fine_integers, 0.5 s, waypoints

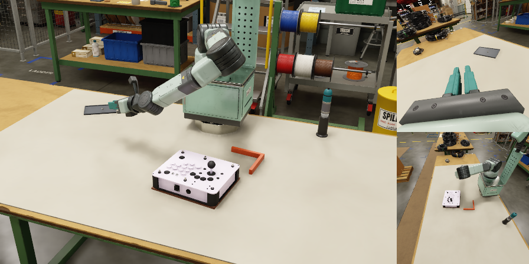R 284 -338 158, -33 -90 -29, -93 35 -3, 13. Camera 1645 509 829, -84 -31 -45, -34 94 0
28367,-33837,15803,10945,-16252,8505,1287

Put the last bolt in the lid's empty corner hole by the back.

15923,-47044,11224,10133,-17619,7086,1287
